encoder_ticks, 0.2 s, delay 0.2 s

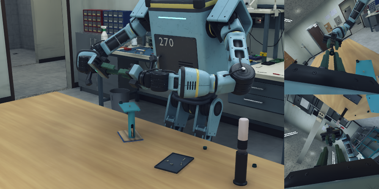R joints 53 41 -57 99 142 -43 -129, 438 -34 317, 0 100 0, -71 0 -71, 24. L joints 55 40 -59 97 -35 43 -131, 446 31 313, 0 -100 0, -71 0 -70, 16. Torso joints 510. Base. Camera 1469 1200 650, -67 -69 -27, -72 70 -1
2656,2510,1402,3174,3668,1554,584,24,2676,2500,1374,3148,1649,2540,557,16,510,0,0,2048

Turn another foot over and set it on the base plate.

2655,2510,1402,3173,3669,1553,583,24,2691,2480,1348,3145,1650,2514,556,0,511,0,0,2048
